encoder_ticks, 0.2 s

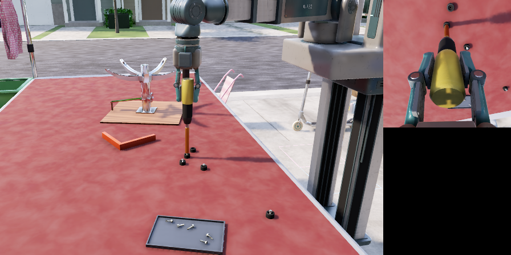R joints -25 89 79 79 0 -90 -45, 609 256 190, 0 0 -100, -94 35 0, 34. Torso joints 694. Base. Camera 783 1169 456, -19 -91 -36, -98 20 0
1766,3066,79,79,2045,1027,1537,34,694,0,0,2048

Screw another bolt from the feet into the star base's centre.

1769,3066,80,80,2047,1023,1244,20,694,0,0,2048
